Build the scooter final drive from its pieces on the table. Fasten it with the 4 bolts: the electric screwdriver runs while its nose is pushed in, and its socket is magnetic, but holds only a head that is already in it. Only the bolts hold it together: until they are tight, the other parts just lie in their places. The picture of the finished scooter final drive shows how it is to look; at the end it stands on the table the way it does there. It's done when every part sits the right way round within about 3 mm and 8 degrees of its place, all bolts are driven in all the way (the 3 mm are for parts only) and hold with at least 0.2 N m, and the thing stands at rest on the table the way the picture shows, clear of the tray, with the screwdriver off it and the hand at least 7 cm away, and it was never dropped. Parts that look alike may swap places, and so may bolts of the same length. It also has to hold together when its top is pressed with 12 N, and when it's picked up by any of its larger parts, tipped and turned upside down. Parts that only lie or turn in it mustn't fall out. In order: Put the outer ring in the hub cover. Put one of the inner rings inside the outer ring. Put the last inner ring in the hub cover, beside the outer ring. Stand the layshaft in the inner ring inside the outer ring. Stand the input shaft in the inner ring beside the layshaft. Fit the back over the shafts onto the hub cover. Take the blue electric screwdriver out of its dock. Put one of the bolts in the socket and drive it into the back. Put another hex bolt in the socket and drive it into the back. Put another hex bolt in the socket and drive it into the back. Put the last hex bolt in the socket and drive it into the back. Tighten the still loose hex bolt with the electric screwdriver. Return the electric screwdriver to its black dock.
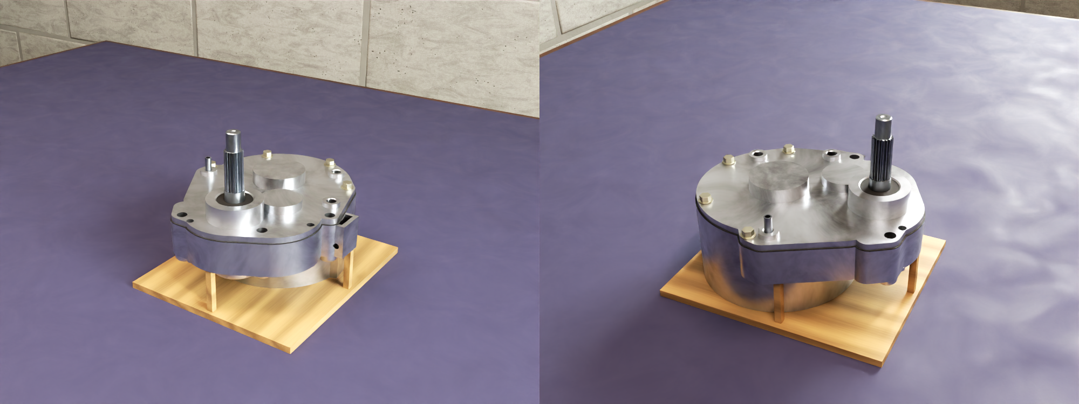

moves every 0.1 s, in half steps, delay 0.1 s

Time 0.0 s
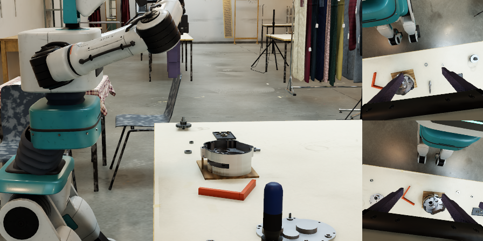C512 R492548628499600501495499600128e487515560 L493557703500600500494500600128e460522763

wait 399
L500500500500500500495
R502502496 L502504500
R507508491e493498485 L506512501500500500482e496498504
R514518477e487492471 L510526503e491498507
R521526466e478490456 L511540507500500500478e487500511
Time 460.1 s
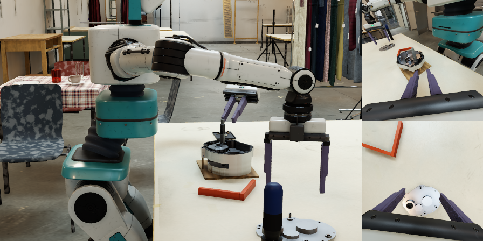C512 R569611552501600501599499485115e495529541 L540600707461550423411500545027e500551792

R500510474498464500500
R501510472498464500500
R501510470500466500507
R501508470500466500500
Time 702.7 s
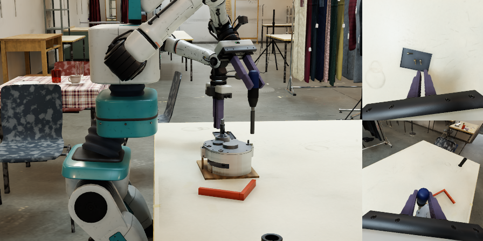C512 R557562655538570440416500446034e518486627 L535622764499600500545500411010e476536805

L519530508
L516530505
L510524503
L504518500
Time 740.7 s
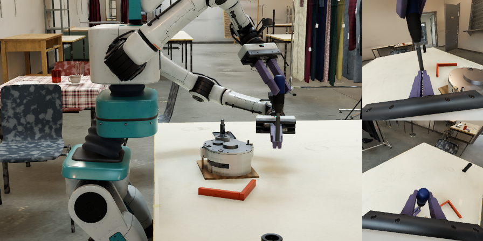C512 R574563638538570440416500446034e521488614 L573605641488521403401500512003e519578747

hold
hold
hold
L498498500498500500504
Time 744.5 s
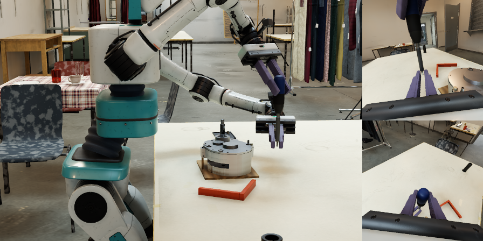C512 R574564638538570440416500446034e521488614 L573605641488521403401500512012e518578747

R498488500 L501498512
R494478501 L502496520502500502500
R488470501500498500500 L501494528504498504500
R474466504500496500500 L499494536507498509500
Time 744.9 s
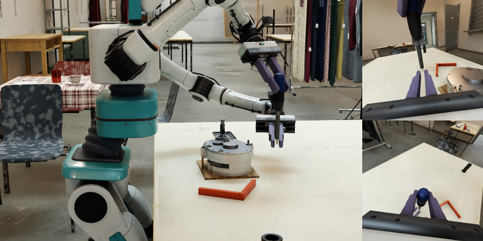C512 R574561638538570440416500446034e520487614 L573605643488521403401500512012e518578749

R457466508500494500500 L496498544511496513500
R441472511500490500500 L491498549514494519500
R431484512500490500500 L489500555518494524500
R423500511498490500500e474472498 L489500555520492524500
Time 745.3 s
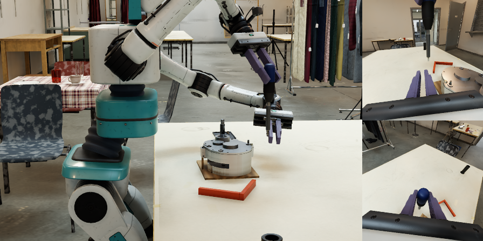C512 R563554640543570443420501441034e514480610 L572604654489529405401486507012e517573761

R418514512498488502500 L489502555520490526500
R414524516500488502500 L489502555520490526500
R414530516500490502500 L489502557520490526500
R416530512500490502500 L485504557520488526500e490460545
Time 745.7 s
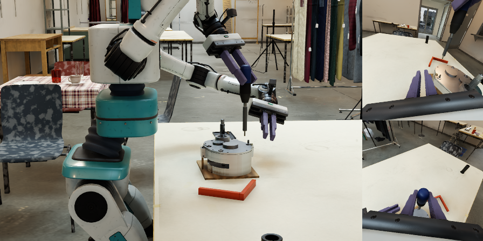C512 R545558643548570447425501433034e510476612 L570605666489541410406467496012e514566771

R423528511500490502500 L481506556522486524500
R433524510500490500500 L480506558522486524500
R447518507500494500500 L480506558520486524503
R465514505500496502500 L480506558520484524500
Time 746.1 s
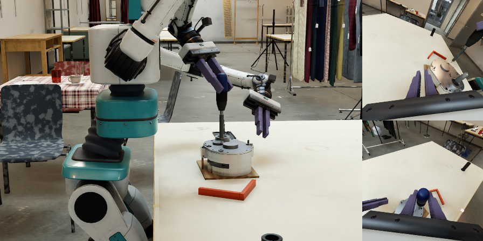C512 R531563645552570451430501428034e508475616 L567606677490552415413453482012e512559778

R482508504 L481506556520484522500
R490504503 L483506555520482522500
L483506555520482522496
L481508554520482522500
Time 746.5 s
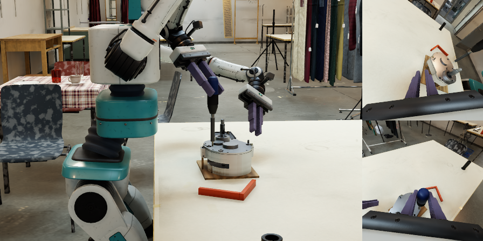C512 R525565645552570451432500427034e507475619 L562608692491564423428443461015e506551787

L481510554520480520495
L481510554520480520500
R500498500 L481508556520478518500
L483508555520478518500
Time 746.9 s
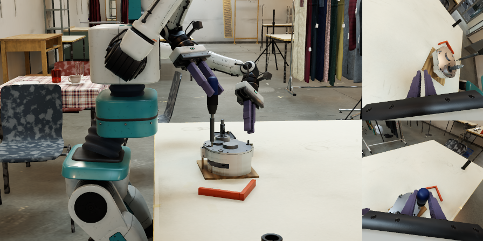C512 R525565645552570451432500427034e507475619 L558610704492573433445440442010e501545793

L483508553520478518500
L483508553521476516500
L481508556519476516500e476474518
Re498496502 L478504558519476516500
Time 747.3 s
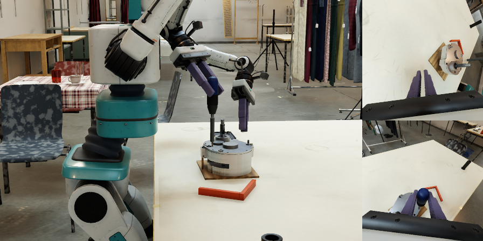C512 R525565645552570451432500427034e507475619 L554612715493581442462444426010e497542796

L478502558519476514500
L479508556519474514500
L481512556521474514500
L483510557521474512500
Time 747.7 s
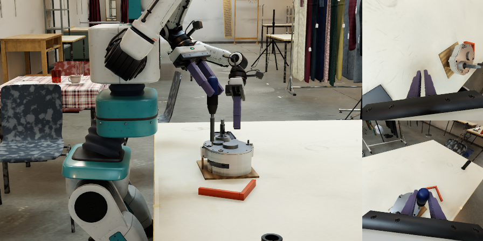C512 R525565645552570451432500427034e507474619 L550613728494588452484452414010e491538800

L481510556519474510500
L479508556519472510500
L479506556519472508500
L479506556517472508500
